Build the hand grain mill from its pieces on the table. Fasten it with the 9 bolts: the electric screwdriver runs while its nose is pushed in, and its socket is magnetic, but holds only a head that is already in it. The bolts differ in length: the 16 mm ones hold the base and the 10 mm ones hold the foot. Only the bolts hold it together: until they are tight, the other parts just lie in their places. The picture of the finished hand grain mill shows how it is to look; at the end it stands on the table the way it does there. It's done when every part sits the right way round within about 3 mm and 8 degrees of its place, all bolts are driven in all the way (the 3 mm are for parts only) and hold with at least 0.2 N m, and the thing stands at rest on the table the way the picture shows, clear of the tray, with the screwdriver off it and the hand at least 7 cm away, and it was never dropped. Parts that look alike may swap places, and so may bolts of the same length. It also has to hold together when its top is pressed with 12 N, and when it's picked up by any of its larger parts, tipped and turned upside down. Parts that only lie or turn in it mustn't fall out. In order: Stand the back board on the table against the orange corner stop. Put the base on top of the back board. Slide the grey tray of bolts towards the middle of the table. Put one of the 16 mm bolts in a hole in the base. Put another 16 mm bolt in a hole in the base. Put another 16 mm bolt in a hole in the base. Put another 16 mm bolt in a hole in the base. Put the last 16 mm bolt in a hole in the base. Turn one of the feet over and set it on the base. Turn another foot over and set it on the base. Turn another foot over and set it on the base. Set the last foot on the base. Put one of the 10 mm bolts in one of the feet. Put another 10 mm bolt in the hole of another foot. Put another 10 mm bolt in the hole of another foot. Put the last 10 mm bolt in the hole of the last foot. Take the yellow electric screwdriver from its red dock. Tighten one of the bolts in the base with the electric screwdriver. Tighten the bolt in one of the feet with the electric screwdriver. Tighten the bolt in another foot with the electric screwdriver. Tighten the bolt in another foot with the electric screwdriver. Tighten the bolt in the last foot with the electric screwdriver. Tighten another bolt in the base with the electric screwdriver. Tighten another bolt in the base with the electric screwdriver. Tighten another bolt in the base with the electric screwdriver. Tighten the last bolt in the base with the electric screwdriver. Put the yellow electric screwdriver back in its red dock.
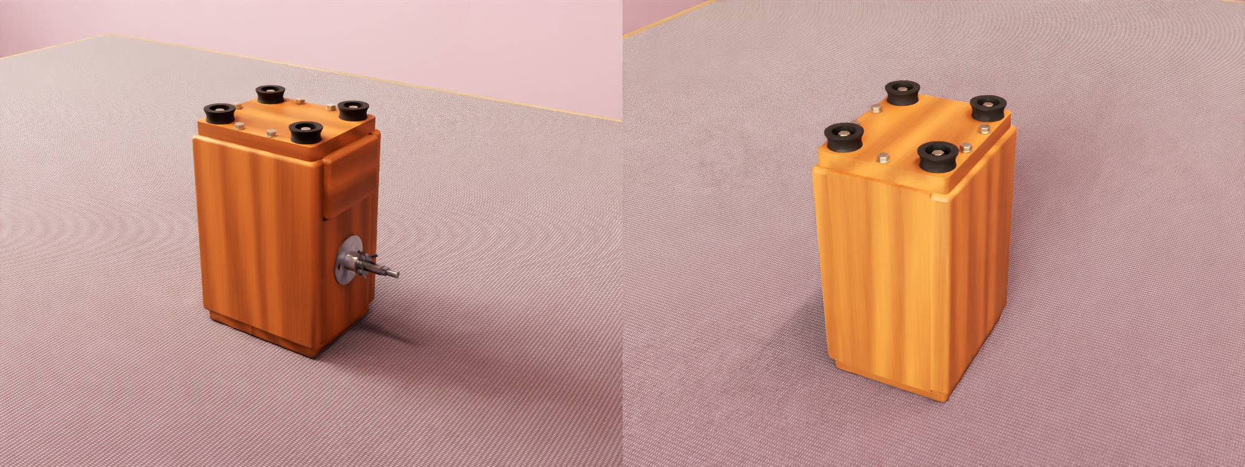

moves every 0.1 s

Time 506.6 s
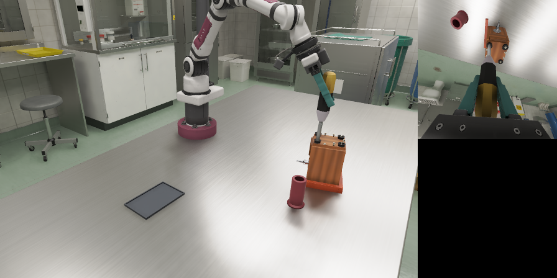C525 R585566446549585481535500594033

hold
hold
hold
hold
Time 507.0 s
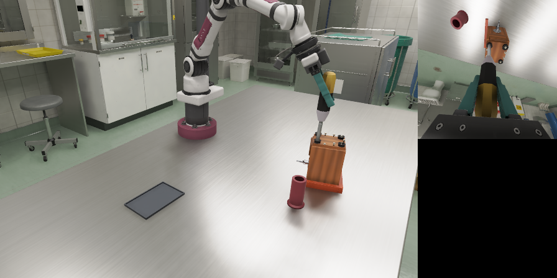C525 R585566446549585481535500594033

hold
hold
hold
hold
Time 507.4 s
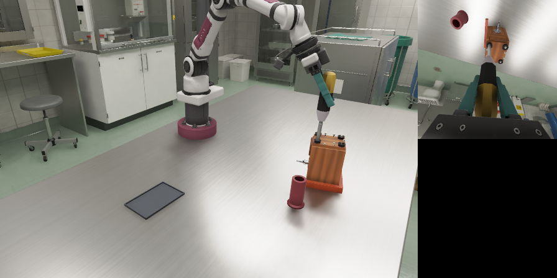C525 R585566446549585481535500594033

hold
hold
hold
hold
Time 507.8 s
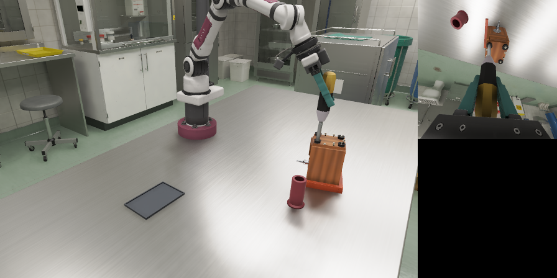C525 R585566446549585481535500594033

hold
hold
hold
hold
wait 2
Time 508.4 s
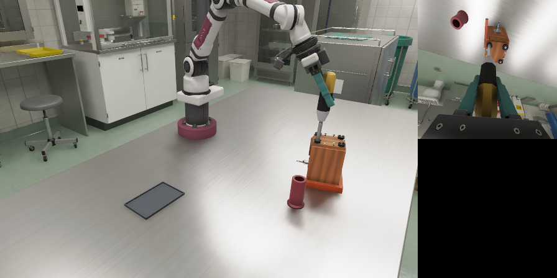C525 R585566446549585481535500594033

R501507500
R501505500
R500502499
R500499499
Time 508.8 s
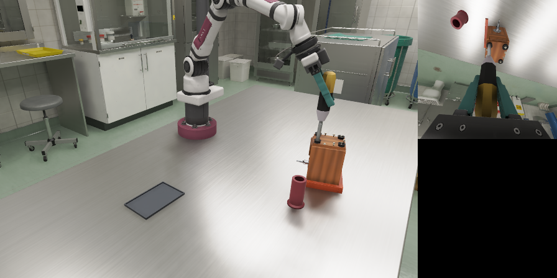C525 R584565446549585482535500594033

R500498500
R500498500
R500498500
R499497500
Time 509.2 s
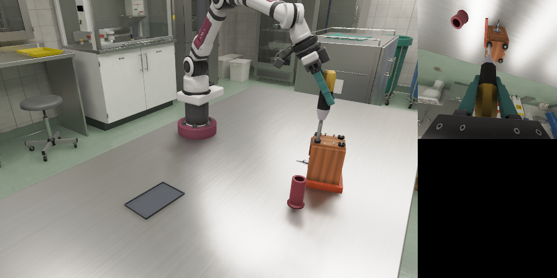C525 R585565446549585482535500594033

R499495500
R499493500
R500492500
R501492500
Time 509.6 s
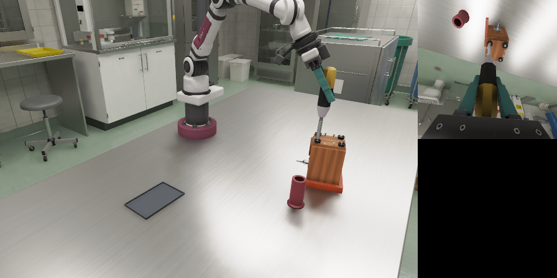C525 R584562446549585481535501594033

R501491502
R501491504
R503492510
R506493518
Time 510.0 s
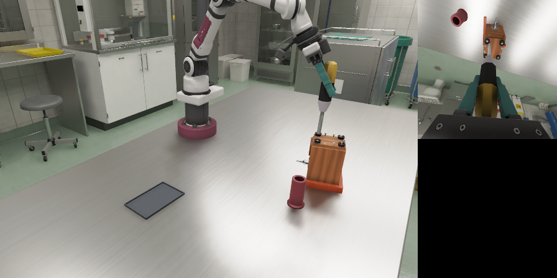C525 R586559449549585481535501594033

R508494523
R509495524
R507497518
R504498510
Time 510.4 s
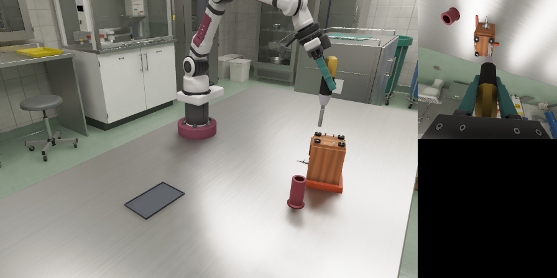C525 R589558458549585481535501594033

R502498504
hold
hold
hold
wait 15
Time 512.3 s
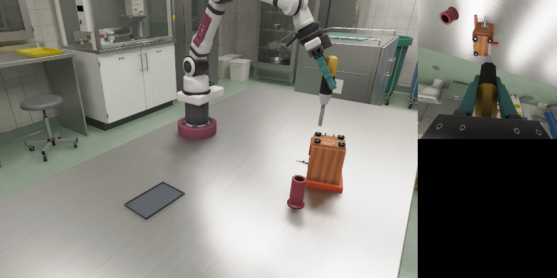C525 R589557458549585481535500594033

R500502500
R500505500
R499507501
R499507501
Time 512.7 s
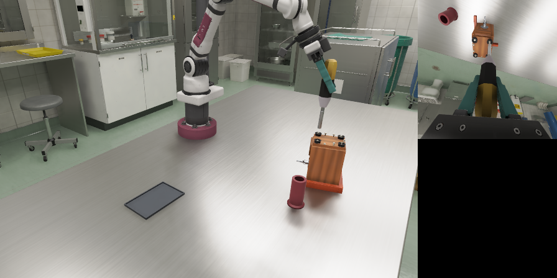C525 R589560458549585481535500594033

R500506500
R500505500
R500505500
R500504500
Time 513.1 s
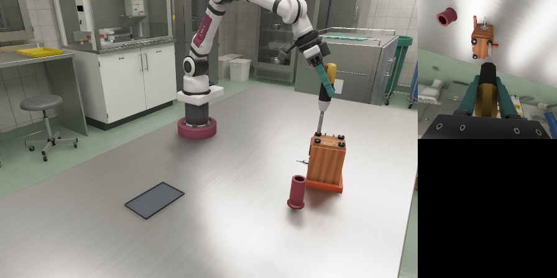C525 R589563458549585481535501594033

R499503500
R499503500
R500504500
R501505500
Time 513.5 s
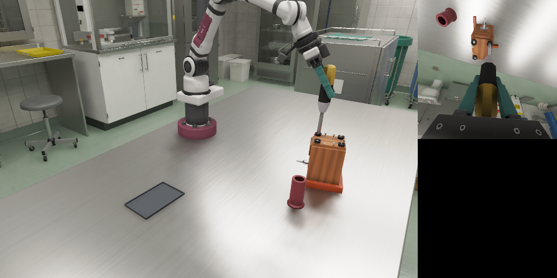C525 R589564458549585481535500594033

R501506500
R500506500
hold
R501505500
